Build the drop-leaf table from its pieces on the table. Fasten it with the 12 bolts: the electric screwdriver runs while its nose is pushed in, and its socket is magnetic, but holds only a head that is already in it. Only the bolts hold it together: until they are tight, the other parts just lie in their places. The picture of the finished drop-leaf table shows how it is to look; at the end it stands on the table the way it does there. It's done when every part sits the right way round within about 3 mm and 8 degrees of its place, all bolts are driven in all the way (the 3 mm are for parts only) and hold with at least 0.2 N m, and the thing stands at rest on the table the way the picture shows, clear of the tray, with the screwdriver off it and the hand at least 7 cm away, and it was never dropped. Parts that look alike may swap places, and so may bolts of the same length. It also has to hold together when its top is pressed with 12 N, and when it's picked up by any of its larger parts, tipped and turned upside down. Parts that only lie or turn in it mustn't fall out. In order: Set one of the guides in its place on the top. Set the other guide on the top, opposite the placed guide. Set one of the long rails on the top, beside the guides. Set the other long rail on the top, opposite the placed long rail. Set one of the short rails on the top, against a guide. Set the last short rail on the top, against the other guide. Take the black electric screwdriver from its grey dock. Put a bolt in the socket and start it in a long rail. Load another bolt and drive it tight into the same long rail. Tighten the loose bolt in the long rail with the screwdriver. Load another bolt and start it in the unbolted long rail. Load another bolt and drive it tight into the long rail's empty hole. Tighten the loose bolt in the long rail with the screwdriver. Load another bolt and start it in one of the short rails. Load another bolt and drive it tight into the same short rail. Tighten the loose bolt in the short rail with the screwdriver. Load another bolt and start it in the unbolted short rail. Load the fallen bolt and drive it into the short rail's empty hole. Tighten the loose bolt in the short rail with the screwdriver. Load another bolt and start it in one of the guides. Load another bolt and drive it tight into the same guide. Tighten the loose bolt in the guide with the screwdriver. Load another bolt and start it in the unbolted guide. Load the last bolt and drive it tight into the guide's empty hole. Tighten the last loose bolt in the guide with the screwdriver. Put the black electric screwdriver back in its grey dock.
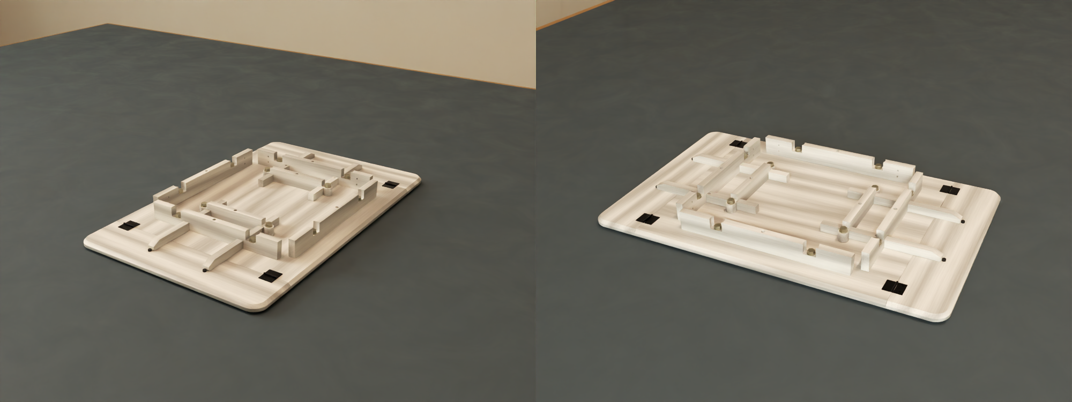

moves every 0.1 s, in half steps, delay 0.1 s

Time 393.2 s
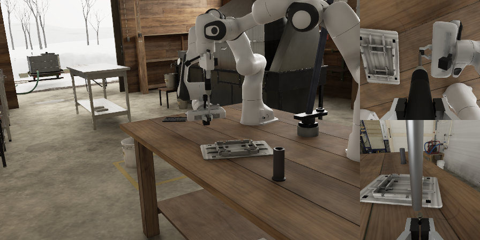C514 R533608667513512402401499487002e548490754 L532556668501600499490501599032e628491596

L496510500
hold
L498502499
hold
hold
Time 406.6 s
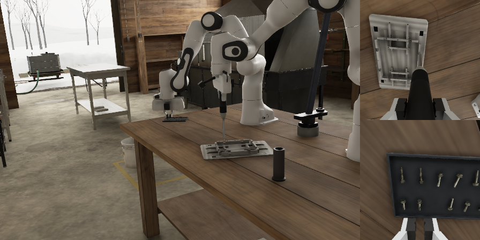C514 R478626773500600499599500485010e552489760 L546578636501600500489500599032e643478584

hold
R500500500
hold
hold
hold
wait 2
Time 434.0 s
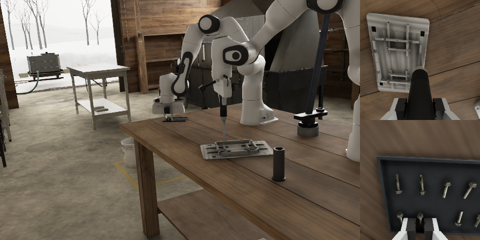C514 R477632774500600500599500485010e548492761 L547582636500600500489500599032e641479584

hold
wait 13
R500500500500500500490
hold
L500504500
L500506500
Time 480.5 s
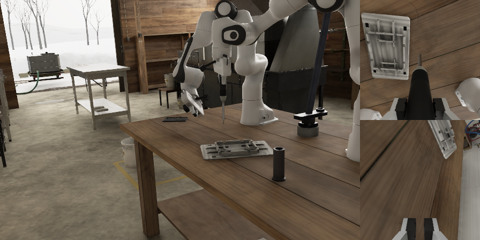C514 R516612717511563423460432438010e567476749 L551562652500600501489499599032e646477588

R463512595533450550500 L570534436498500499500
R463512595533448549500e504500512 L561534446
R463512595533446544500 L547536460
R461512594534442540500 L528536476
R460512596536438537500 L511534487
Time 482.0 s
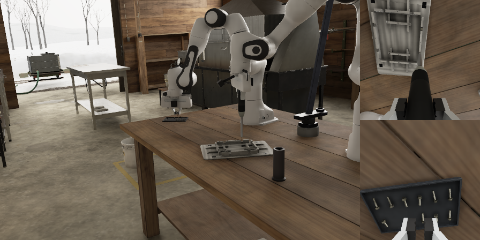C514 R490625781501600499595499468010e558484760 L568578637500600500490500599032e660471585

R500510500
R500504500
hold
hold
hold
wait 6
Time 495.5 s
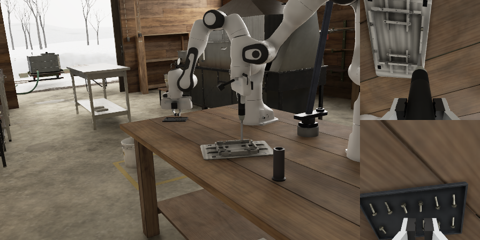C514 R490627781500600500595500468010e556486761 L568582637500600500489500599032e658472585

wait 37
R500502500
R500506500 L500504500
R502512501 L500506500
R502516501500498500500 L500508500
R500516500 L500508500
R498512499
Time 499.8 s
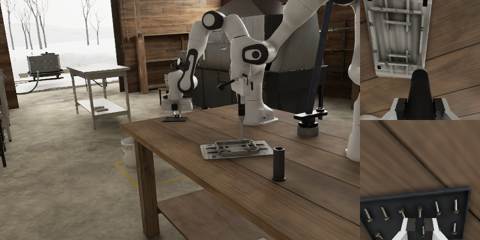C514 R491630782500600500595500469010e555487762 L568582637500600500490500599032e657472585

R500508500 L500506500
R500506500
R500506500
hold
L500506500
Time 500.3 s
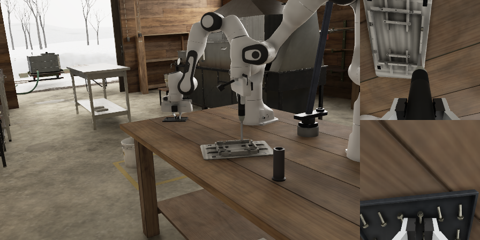C514 R491632781500600500595500469010e553489763 L568582637500600500490500599032e657472585

R500502500
hold
L500506500
hold
L502502501
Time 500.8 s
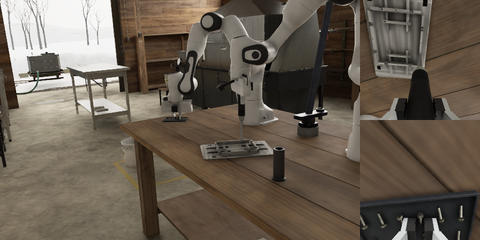C514 R490632781500600500595500469010e553489763 L568583637500600500490501599032e657472585

L502496501
hold
L500500500
hold
hold
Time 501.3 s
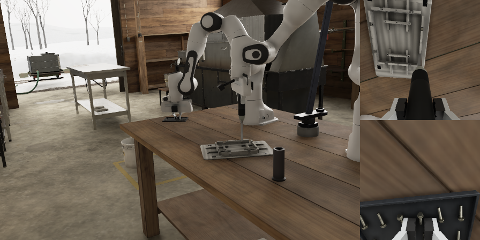C514 R491632781500600500595500469010e553489763 L568582637500600500490500599032e657472585

hold
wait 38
R500500500500500500490
L500502500
L500504500
L500506500
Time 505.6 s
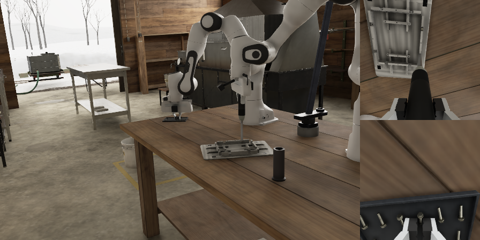C514 R491632781500600500595500469003e553489763 L568582637500600500490500599032e657472585

L500510500
hold
L500508500
hold
hold
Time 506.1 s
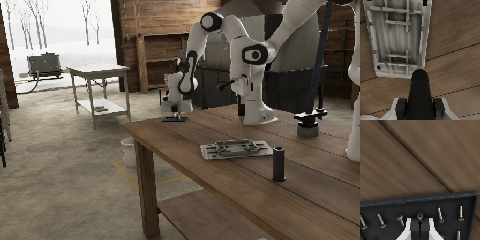C514 R491632781500600500595500469002e553489763 L568583637500600499489501599032e657472585

hold
L500508500
hold
hold
hold
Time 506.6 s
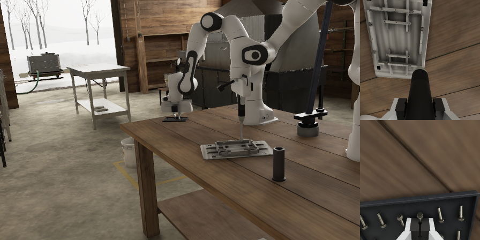C514 R491632781500600500595500469002e553489763 L568583637500600499489501599032e656472585

hold
hold
hold
hold
hold
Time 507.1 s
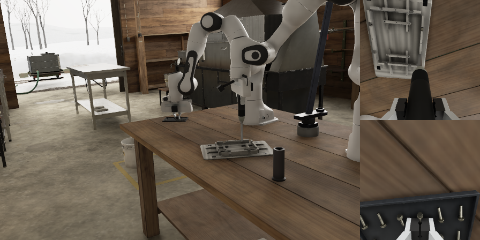C514 R491632781500600500595500469002e553489763 L568583637500600499489501599032e656472585

L500508500
hold
hold
hold
hold
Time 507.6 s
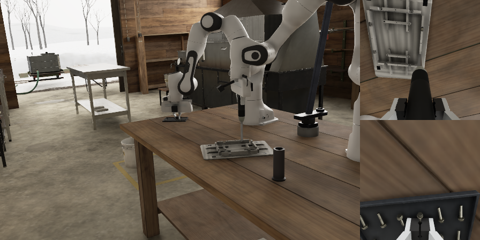C514 R491632781500600500595500469002e553489763 L568583637500600499489501599032e656472585

L502508501
hold
hold
hold
hold
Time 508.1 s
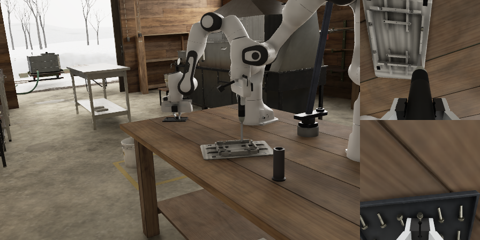C514 R491632781500600500595500469002e553489763 L568584637500600499489501599032e656472585

L500508500
hold
hold
hold
hold
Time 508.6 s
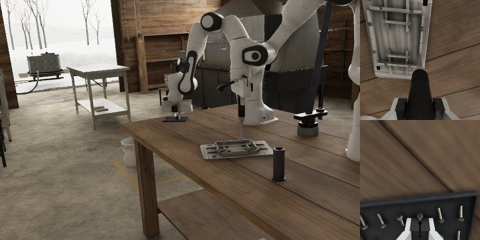C514 R491632781500600500595500469002e553489763 L568584637500600499489501599032e656472585

hold
L500508500
hold
hold
hold
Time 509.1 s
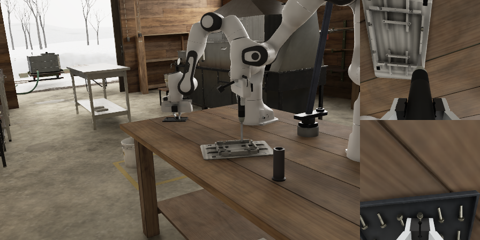C514 R491632781500600500595500469002e553489763 L568584637500600499489501599032e656473585

hold
hold
hold
L502508501
hold
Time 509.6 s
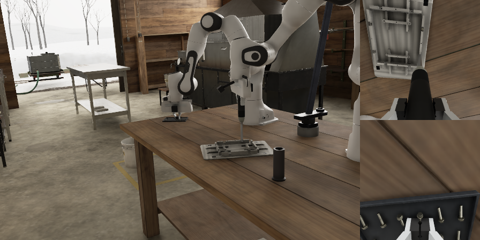C514 R491632781500600500595500469002e553489763 L568584637500600499489501599032e656473585

hold
L500508500
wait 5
L502504501
L502500501
L500498500
L500500500
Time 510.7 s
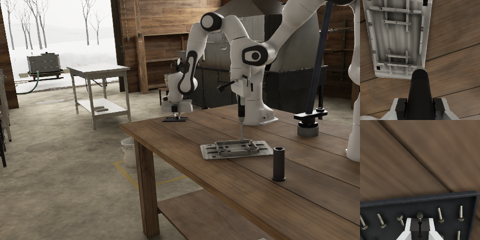C514 R490632781500600500595500469002e553489763 L568584637500600499489501599032e656472585

hold
hold
L500502500
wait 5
L500500500502498501500
L500500500502496501500
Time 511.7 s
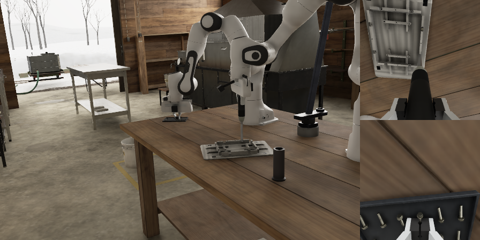C514 R491632781500600500595500469002e553489763 L568583637500600499489501599032e656472585

L500498500500494500500
L499496502
L499494502500496500500
L500490500
L500486500
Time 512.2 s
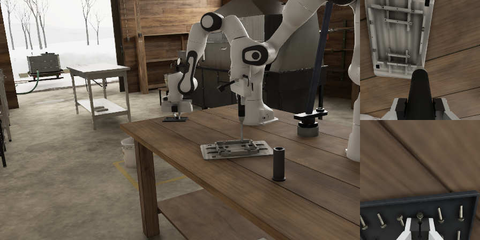C514 R491632781500600500595500469002e553489763 L568583637500600499485501599032e657472585

L500484500
L500488500500498500500
L500490500
hold
hold
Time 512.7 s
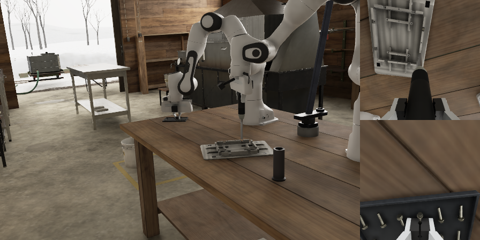C514 R491632781500600500595500469002e553489763 L568580637500600500484500599032e658472585

hold
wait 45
R500498500 L498496499
R500492500 L498492499
R501486503 L494488500
R501476503 L485486501500502500500
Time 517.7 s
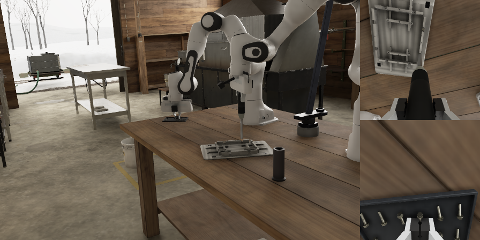C514 R491631781500600500595500469002e553489762 L567579637500600500484500599032e659472585

R500470500 L470488500
R498466499 L454492498500504500500
R500468500 L441496499
R500476500 L434502499500504500500
R500486500 L439506499499504502500
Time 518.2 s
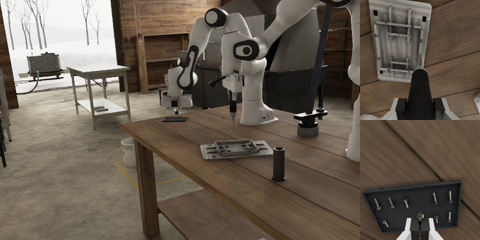C514 R491623782500600500595500469002e558484760 L556578637500600499487501599032e652474585

R500494500 L451508499499504502500
L468508501
L485506501
L496504500
hold
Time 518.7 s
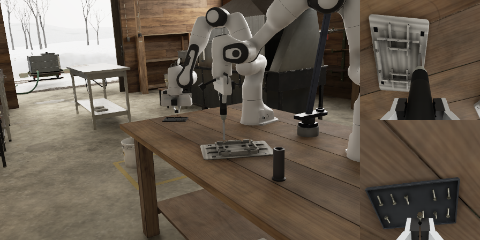C514 R491622782500600500595500469002e560483760 L547580636500600499489501599032e642478585

hold
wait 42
L500500500
L503502499
L504504500
hold
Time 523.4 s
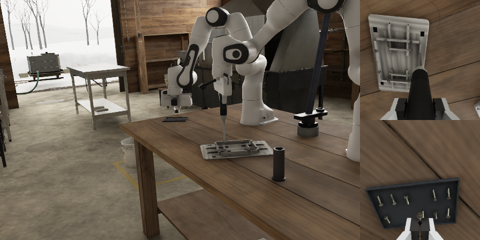C514 R491622782500600500595500469002e560483760 L547581636499600499489501599032e642478585

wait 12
L500502500
L500506500
L500508500
L500506500
L500508500
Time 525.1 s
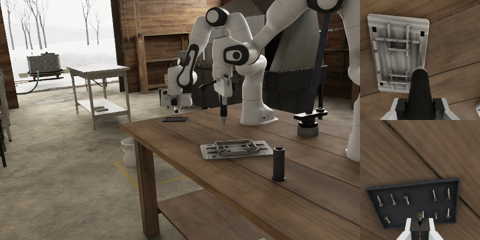C514 R491622782500600500595500469002e560483760 L547582636499600499489501599032e642479585

L500508500
L500504500
hold
hold
hold
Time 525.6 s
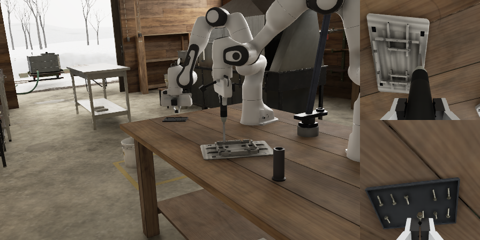C514 R491622782500600500595500469002e560483760 L547583636500600499489501599032e642479585

hold
L500500500
hold
L500500500
hold
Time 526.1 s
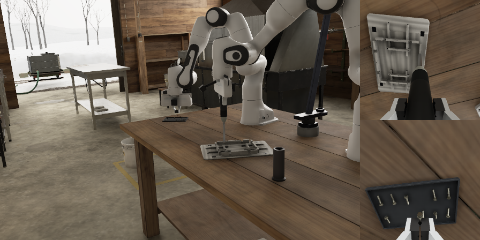C514 R491622782500600500595500469002e560483760 L547582636500600499489501599032e642479585

hold
hold
hold
hold
hold
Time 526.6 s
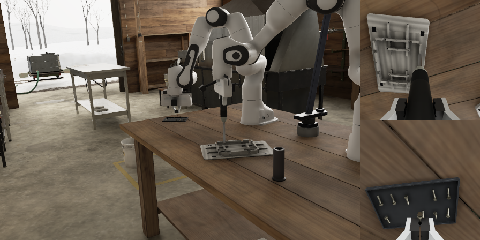C514 R491622782500600500595500469002e560483760 L547582636500600499489501599032e642479585

hold
L500504500
L500506500
L500508500
L500508500
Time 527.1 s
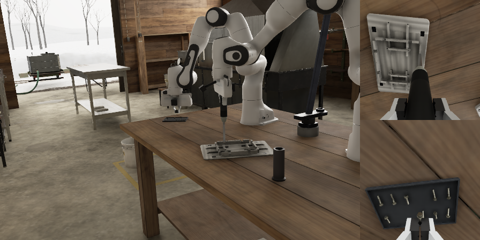C514 R491622782500600500595500469002e560483760 L547582636500600499489501599032e642479585

L500508500
L502508501
hold
hold
hold
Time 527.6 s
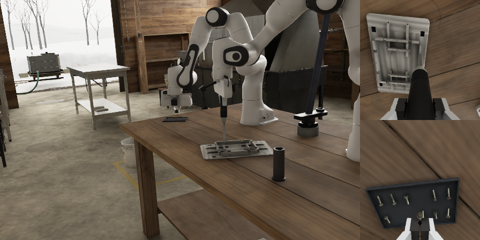C514 R491622782500600500595500469002e560483760 L547583637499600498489501599032e641479585

hold
L500508500
hold
hold
hold
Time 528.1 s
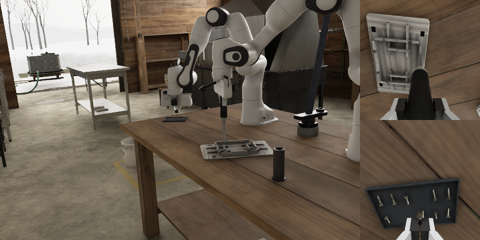C514 R491622782500600500595500469002e560483760 L547583636500600499489501599032e641479585

hold
hold
L501508498
hold
hold
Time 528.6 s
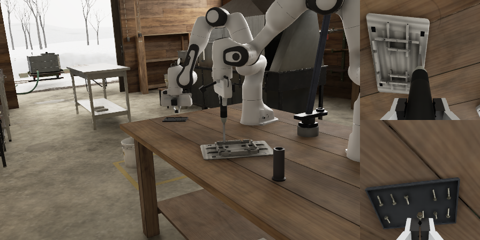C514 R491622782500600500595500469002e560483760 L547583636500600499489501599032e641479585

hold
hold
hold
hold
L500508500
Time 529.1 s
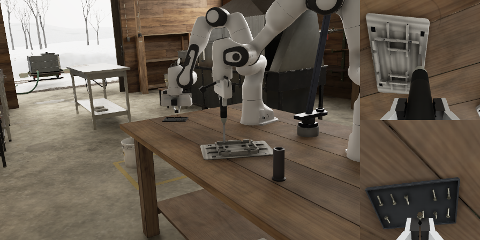C514 R491622782500600500595500469002e560483760 L547583636500600499489501599032e641479585

hold
hold
hold
hold
hold
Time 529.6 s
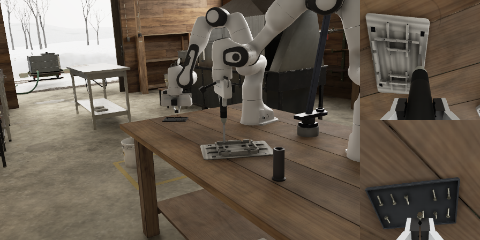C514 R491622782500600500595500469002e560483760 L547584636500600499489501599032e641479585

L503508499
hold
hold
hold
hold
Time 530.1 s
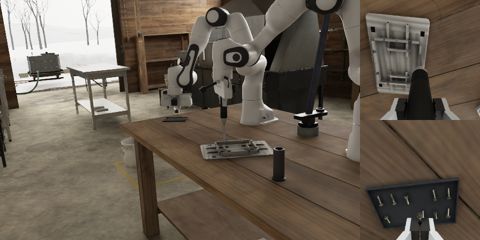C514 R491622782500600500595500469002e560483760 L547584636499600499489501599032e641479585

L500508500
hold
hold
hold
hold
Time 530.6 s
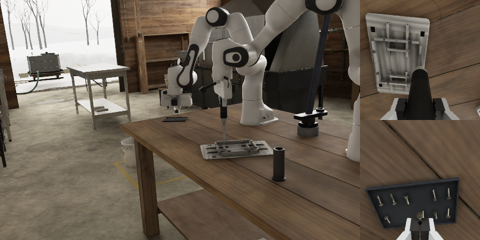C514 R491622782500600500595500469002e560483760 L547584636500600499489501599032e641479585

L502508501
hold
hold
hold
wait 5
L500502500
